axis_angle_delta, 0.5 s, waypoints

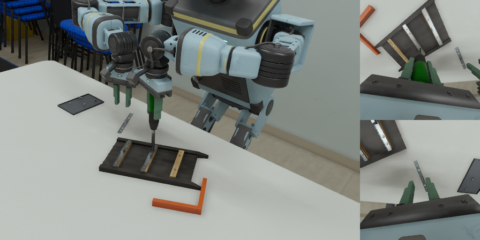R 455 -124 862, -1 0 -100, 36 -93 0, 30. L 509 67 920, 0 0 -100, -33 -94 0, 31. Base. Camera 1243 707 1461, -70 -51 -50, -63 77 8

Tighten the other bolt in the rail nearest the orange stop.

right position: 0.0 0.0 0.0
left position: 0.0 0.0 0.1; rotation: -0.99 -0.12 -0.02 0.5; gripper: 0.0
